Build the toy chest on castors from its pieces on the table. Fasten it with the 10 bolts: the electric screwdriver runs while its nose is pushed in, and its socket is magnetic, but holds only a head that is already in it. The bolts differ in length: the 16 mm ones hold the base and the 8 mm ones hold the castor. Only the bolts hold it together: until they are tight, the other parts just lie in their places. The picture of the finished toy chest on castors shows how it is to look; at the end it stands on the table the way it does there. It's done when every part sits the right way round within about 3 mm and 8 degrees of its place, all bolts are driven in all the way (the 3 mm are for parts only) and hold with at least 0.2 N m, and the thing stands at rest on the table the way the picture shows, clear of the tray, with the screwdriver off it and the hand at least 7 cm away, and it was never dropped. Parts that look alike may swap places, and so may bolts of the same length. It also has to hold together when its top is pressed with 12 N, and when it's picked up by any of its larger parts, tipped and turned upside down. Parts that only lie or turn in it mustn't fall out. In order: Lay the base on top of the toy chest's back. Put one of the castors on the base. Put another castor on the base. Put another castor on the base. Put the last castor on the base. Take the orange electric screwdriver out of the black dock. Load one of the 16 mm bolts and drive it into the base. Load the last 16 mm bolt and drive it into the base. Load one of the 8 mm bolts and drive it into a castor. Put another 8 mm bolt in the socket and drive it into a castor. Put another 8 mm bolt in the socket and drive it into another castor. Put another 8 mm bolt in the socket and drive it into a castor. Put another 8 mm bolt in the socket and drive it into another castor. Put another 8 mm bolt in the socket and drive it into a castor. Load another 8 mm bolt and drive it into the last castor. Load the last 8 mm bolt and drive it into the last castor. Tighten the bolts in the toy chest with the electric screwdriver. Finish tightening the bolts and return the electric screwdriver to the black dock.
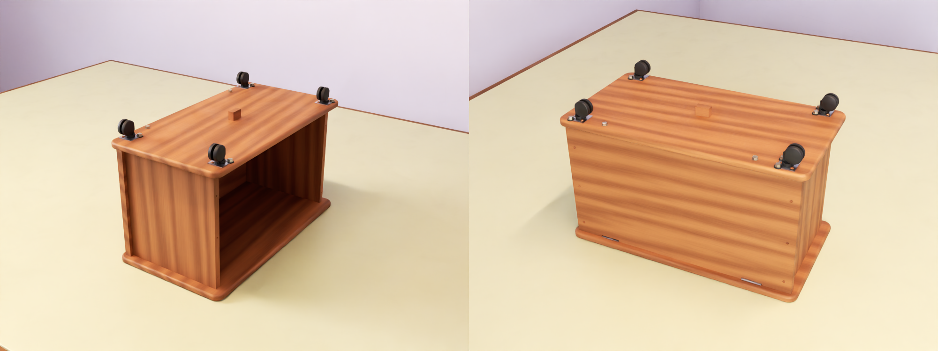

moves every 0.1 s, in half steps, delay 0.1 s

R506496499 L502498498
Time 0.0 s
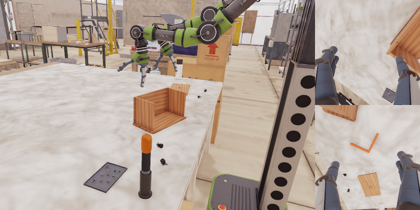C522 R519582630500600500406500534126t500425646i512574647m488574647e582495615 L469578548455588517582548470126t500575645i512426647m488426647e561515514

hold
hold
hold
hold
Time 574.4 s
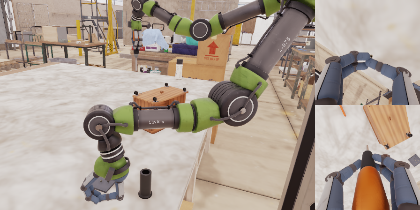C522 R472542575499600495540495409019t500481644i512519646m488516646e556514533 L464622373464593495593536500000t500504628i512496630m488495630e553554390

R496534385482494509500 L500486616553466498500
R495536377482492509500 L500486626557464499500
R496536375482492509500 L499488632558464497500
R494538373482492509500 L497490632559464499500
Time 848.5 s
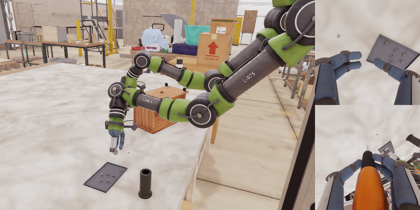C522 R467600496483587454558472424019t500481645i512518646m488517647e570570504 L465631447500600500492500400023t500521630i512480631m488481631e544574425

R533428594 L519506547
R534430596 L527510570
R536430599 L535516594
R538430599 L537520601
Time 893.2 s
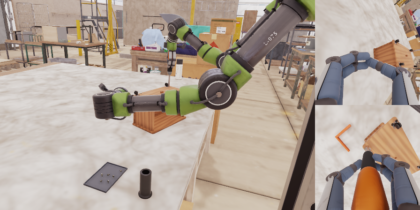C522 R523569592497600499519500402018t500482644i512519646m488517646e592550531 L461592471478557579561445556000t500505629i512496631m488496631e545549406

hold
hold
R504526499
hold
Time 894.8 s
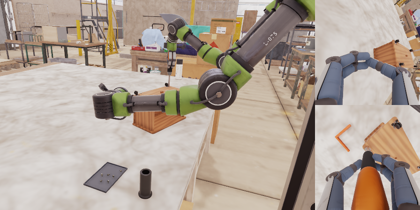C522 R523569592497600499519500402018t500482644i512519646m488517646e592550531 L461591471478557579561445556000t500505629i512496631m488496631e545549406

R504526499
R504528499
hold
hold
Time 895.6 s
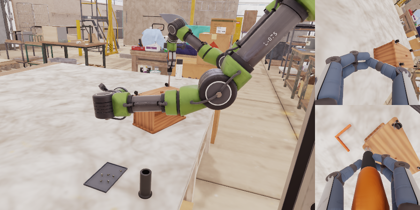C522 R523569592497600499520500402019t500482644i512519646m488517646e592550531 L461591471478557579561445556000t500505629i512496631m488496631e545549406

hold
hold
hold
hold
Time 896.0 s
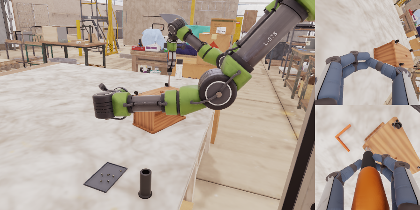C522 R523569592497600499519500402019t500482644i512519646m488517646e592550531 L461591471478557579561445556000t500505629i512496631m488496631e545549406

hold
R504502499
R506450499
R504414499
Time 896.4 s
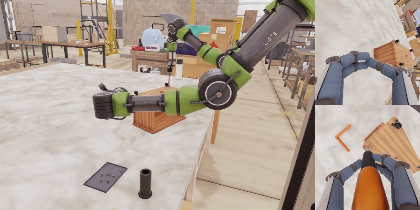C522 R523569592497600499519500402019t500482644i512519646m488517646e592550531 L461592471478557579561445556000t500505629i512496631m488496631e545549406

R501408496
R499430494
R500462492
hold
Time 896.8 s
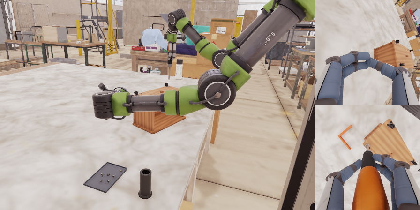C522 R523556591497600498519499402019t500482644i512519646m488517646e588547534 L461592472478557579561445557000t500505629i512496631m488496631e546550406

hold
hold
hold
hold
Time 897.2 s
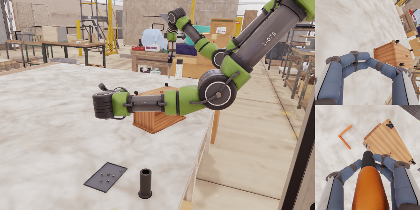C522 R523555591497600498519499402019t500482644i512519646m488517646e588546534 L461592472478557579561445556000t500505629i512496631m488496631e546550405

hold
hold
hold
hold
hold
hold
hold
hold
hold
hold
hold
hold
hold
hold
hold
hold
hold
hold
hold
hold
hold
hold
hold
hold
Rm500483493
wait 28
Rt500520492
hold
hold
Rt500520491
hold
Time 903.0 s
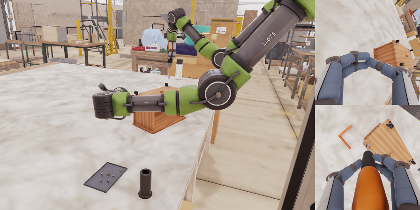C522 R523555591497600498519499402019t500482644i512519646m488517646e588546534 L461592472478557579561445556000t500505629i512496631m488496631e546550406

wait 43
R502490498 L503502494499506506500
R499484496 L504506491497516514500m500500499
R490478478498498502500 L504516480490530531500t500501500i500499500m500499499
R477474453495494503500 L505524473483540546500t500503500i500497500m500498500
R462478425491492504500 L508532469473538564500t500507500i500494500m500494500
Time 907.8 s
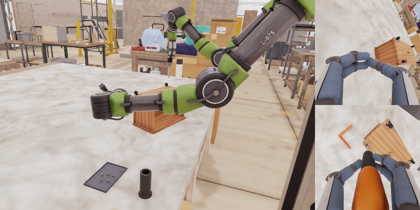C522 R522554590497600498519499402019t500482644i512519646m488517646e587546534 L461593471480557580569451552000t500505629i512496631m488495631e543548405

R449482405489488506500 L512536468465528575500t500504500i500496500m500496500
R443492393486488508500 L516536470459512584500t500505500i500495500m500495500
R440496389486486508500 L518534471457502585500t500504500i500496500m500496500
R442502389486488509500 L519534467455508585500i500496500m500496500
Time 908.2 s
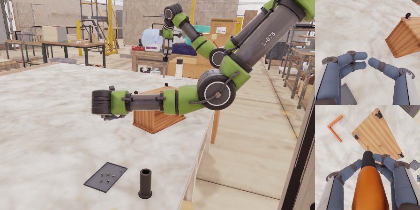C522 R514551576494600492525494403019t500482644i512519646m488517646e583545530 L462599465469560574590493543003t500511629i512491631m488491631e548551405

R443506387486486509500 L515534462452520580500t500504500i500496500m500496500
R441512387486488509500 L512538460449534574500
R437514384486488508500 L510542459445546565500t500503500i500497500m500497500
R435516385486488508500 L510542461442554556500
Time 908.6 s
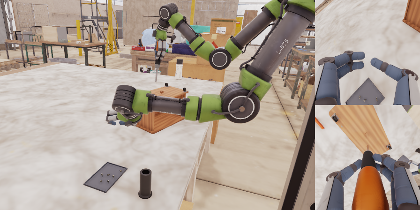C522 R503553557490598484533488406019t500482644i512519646m488517646e580545523 L464606459446557562584547529012t500515629i512486631m488486631e564559404

R435516385486486508500 L512540461438558549500t500503500i500497500m500497500
R438520388486486509500 L512538461437562543500t500502500
R440526389486488509500 L514538462435564538500t500503500i500497500m500497500
R444530391486488509500 L514538462435568530500
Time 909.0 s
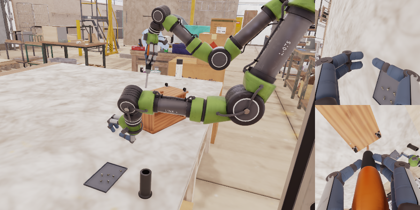C522 R491556537488596475541482410019t500482644i512519646m488517646e577544517 L465613453448561560566573482018t500518629i512483631m488483631e567560405

R443530393486488509500 L512538461435568522500i500498500m500498500
R443532393488488508500 L507534463435570508500t500501500
R442536389488488508500 L506532469436570494500
R442544391488488508500 L503528476436568475500
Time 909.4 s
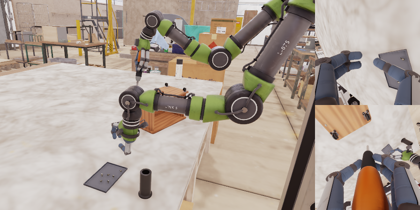C522 R480562519485593467548478415019t500482644i512519646m488517646e574543511 L467620446461575553537565434022t500520629i512481631m488481631e566560406

R443548393486488509500 L500526480436564463500
R448548402486490509500 L500524482437564459500
R454546414488490508500 L504526478438566463500
R466534434493492507500 L509528473447568481500
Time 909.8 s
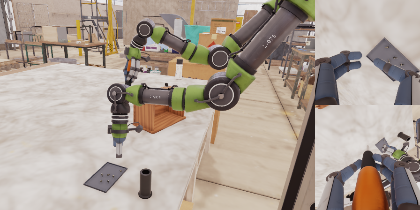C522 R470570500484590459555474421019t500482644i512519646m488517646e571541505 L467626441493595530512531406023t500521629i512481631m488480631e550551414

R478522455495496505500 L514528472459566500500
R492510478497498504500 L515524474473556511500
L512516480485540513500
L508508489492522511500
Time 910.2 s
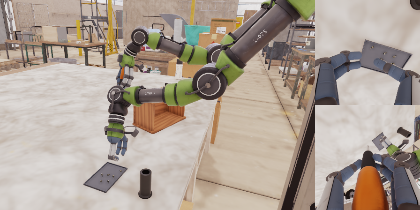C522 R464576491483588455558472424019t500482644i512519646m488517646e569539502 L468632436505600504475505403023t500521629i512481631m488480631e547548419

hold
hold
R502498502
L502498498500500500500
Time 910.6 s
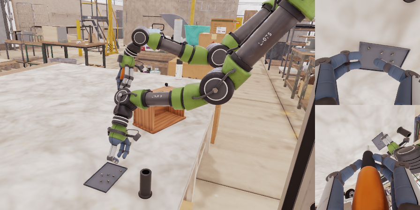C522 R464576490483588455558472424019t500482644i512519646m488517646e569539502 L469633435500600500466500406023t500521629i512481631m488480631e551551419

hold
hold
hold
R504504501 L502506500
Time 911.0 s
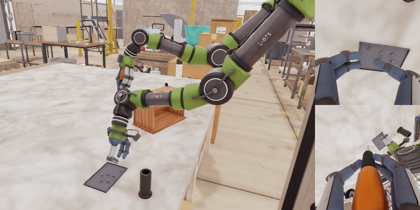C522 R464576491483588455558472424019t500482644i512519646m488517646e569539502 L469633435501600500466500406023t500521629i512481631m488480631e551551418

R502518500e496514501 L502520500e493514503
R504534501e496532501 L502534500e493530503
R504538501e496540501 L504538501e496542501
R504528501 L502528500e496532501
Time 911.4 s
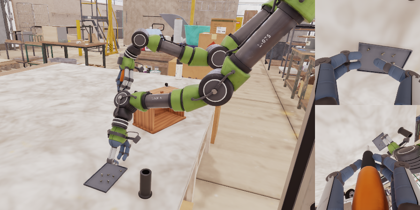C522 R464579491483588455558472424019t500482644i512519646m488517646e570542502 L469636435501600500466500406023t500521629i512481631m488480631e550553419

hold
hold
hold
hold
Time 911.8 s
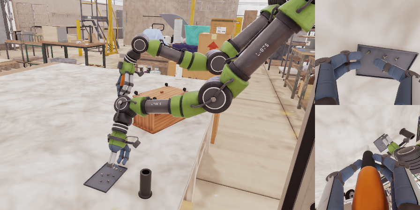C522 R464583491483588455558472424019t500482644i512519646m488517646e570546502 L469640435501600500466500406023t500521629i512481631m488480631e551557418

hold
hold
hold
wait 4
R502496500
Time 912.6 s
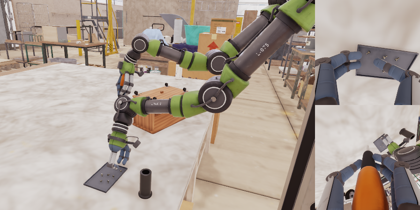C522 R464583491483588455558472424019t500482644i512519646m488517646e570546502 L469640435501600500466500406023t500521629i512481631m488480631e551557418

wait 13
Lt500498500i500502500m500502500
L502502500500498500500t500495500i500505500m500505500
L502506500500496500500i500505500m500505500
L502510500t500495500i500505500m500505500
L502512500502494500500t500498499i500502499m500502499
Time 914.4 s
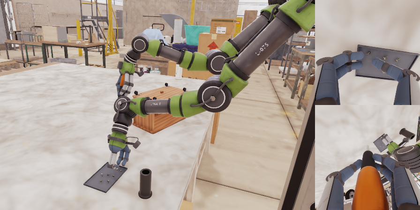C522 R464583491483588455558472424019t500482644i512519646m488517646e569546502 L469641435501600500467500406014t500516629i512485631m488485631e550557419

L502514502502494502500t500496498i500503498m500503498
L502512502t500499500i500501500m500501500
L502510502
L502508500
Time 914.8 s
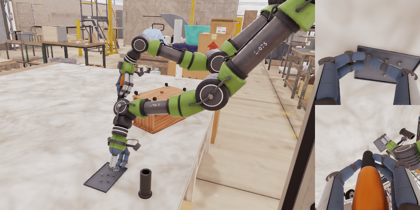C522 R464583491483588455558472424019t500482644i512519646m488517646e569546502 L469643435500600501470501405009t500513629i512487630m488487630e549556419

L502506498
L504506499
L502506498
L504496501
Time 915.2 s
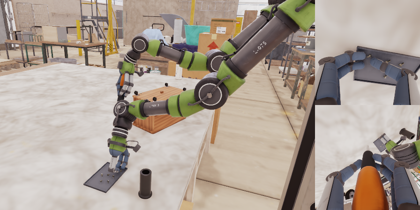C522 R464583491483588455558472424019t500482644i512519646m488517646e569546502 L469645435500600501470501405009t500514629i512488630m488487631e548555420

Li500499501
hold
hold
hold
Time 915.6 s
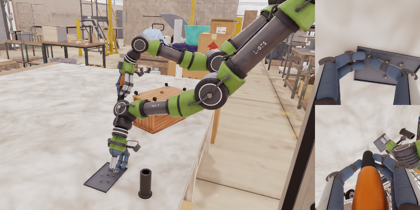C522 R464583491483588455558472424019t500482644i512519646m488517646e569546502 L469645435500600501470501405009t500514629i512487630m488487631e548555420

hold
Li500499501
L504498499i500499500
L505498497i500501500m500501500
L505500497t500499499
Lt500497499i500503499m500503499
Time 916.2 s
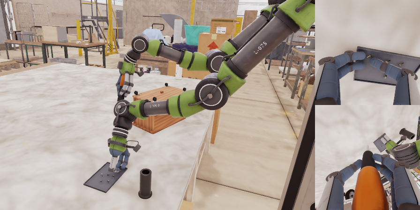C522 R464583491483588455558472424019t500482644i512519646m488517646e569546502 L469645435500600501470501405009t500514629i512487631m488487631e548555420

Lt500495497i500504498m500504498
Lt500495498
Lt500497499
L502500500t500498500i500502500m500502500
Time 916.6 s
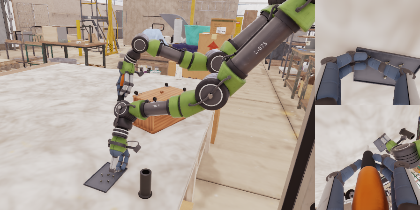C522 R464583491483588455558472424019t500482644i512519646m488517646e569546502 L469645435500600501470501405001t500509627i512491629m488491629e548555420

hold
Lt500498500i500502500m500502500
L504500499i500502500m500502500
Lt500498500i500502500
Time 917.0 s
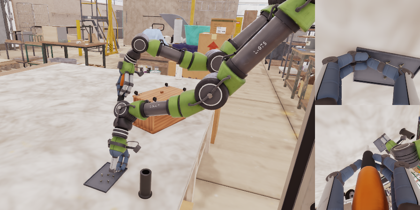C522 R464583491483588455558472424019t500482644i512519646m488517646e569546502 L469645435500600501470501405000t500507627i512493629m488493629e548555420

Li500502500m500502500
L502498498t500498500i500502500
Lm500502499
Lt500498499i500502500m500502499
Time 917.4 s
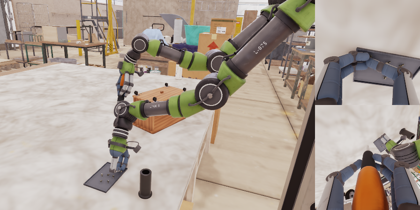C522 R464583491483588455558472424019t500482644i512519646m488517646e569546502 L469645435500600501470501405000t500505627i512495629m488494629e548555420

Lm500503499
Lt500498499
hold
Li500502499
